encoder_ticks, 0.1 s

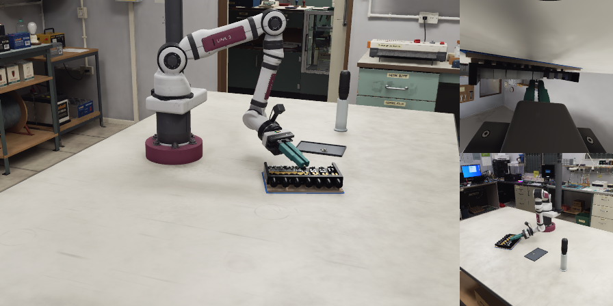R joints -27 65 130 -147 97 -15, 396 -36 44, 75 -60 -28, 63 78 1, 6. Camera 661 -1350 532, -32 89 -33, 94 34 1
1742,2786,3529,380,3149,1879,6

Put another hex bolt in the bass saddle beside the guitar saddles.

1742,2796,3524,378,3152,1881,0
